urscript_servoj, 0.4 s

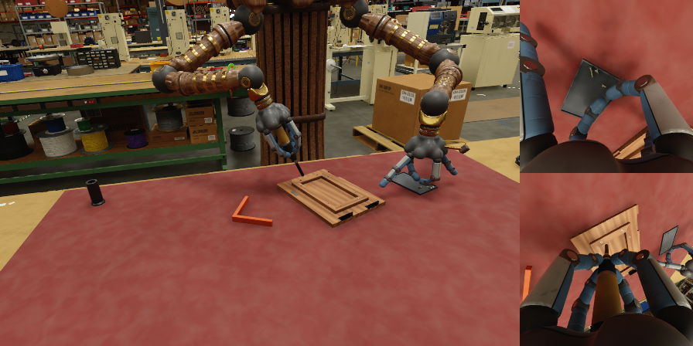R joints 71 65 -99 122 74 -73 6, 572 -192 152, 11 41 -90, 69 62 37, 25, tips 0 -22 178, 23 1 178, 0 23 178, -22 1 179. L joints 46 64 -96 88 64 -84 -132, 710 244 31, 0 0 -100, 100 8 0, 7, tips 0 13 163, 143 0 160, 0 -13 163, -146 0 158. Torso joints 360. Base. Camera 1594 -454 589, -89 13 -44, 17 98 -5
servoj([1.2377, 1.1343, -1.7216, 2.1311, 1.2965, -1.2714, 0.1031]) # right
rq_move(223) # right
set_thumb([0.000, -0.022, 0.178]) # right
set_index([0.023, 0.001, 0.178]) # right
set_middle([0.000, 0.023, 0.178]) # right
set_ring([-0.022, 0.001, 0.179]) # right
servoj([0.8115, 1.1200, -1.6712, 1.5335, 1.1225, -1.4583, -2.2969]) # left
rq_move(246) # left
set_thumb([0.000, 0.013, 0.163]) # left
set_index([0.143, 0.000, 0.160]) # left
set_middle([0.000, -0.013, 0.163]) # left
set_ring([-0.146, 0.000, 0.158]) # left
set_torso([0.360])
set_base([0.000, 0.000, 0.0000])

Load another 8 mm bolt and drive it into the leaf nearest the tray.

servoj([1.2376, 1.1356, -1.7204, 2.1325, 1.2975, -1.2725, 0.1043]) # right
rq_move(242) # right
set_thumb([0.000, 0.006, 0.159]) # right
set_index([-0.013, 0.002, 0.153]) # right
set_middle([-0.001, -0.013, 0.153]) # right
set_ring([0.013, 0.003, 0.155]) # right
servoj([0.8148, 1.0967, -1.6891, 1.5044, 1.0991, -1.4257, -2.3277]) # left
set_index([0.147, 0.000, 0.156]) # left
set_ring([-0.146, 0.000, 0.157]) # left
set_base([0.000, 0.000, 0.0002])
